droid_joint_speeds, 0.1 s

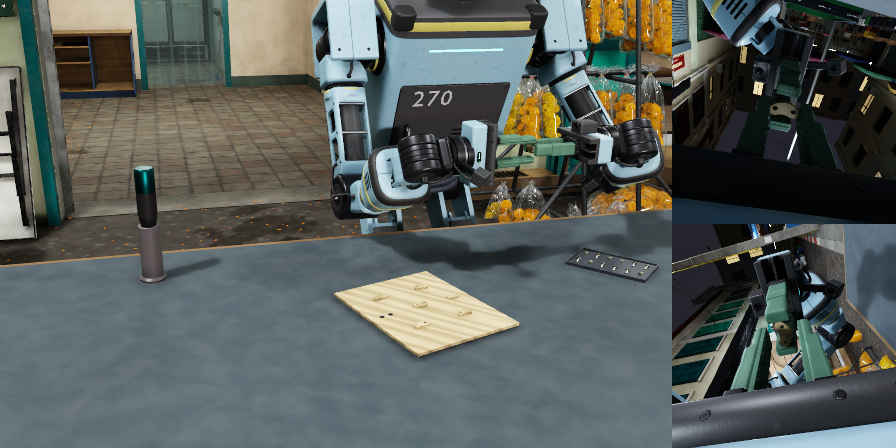R joints 47 1 -7 103 91 -84 35, 470 -10 231, -3 100 1, -2 1 -100, 26. L joints 52 22 -26 106 106 -60 -57, 470 9 233, 1 -100 -1, 100 1 -1, 26. Torso joints 412. Base. Camera 1589 -647 513, -92 23 -32, 24 97 0

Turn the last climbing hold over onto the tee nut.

[0.00, -0.01, 0.00, -0.01, 0.00, 0.00, -0.01, 0.80, 0.00, 0.00, 0.00, 0.00, 0.00, 0.00, 0.00, 0.81, 0.000, 0.000, 0.000, 0.00]
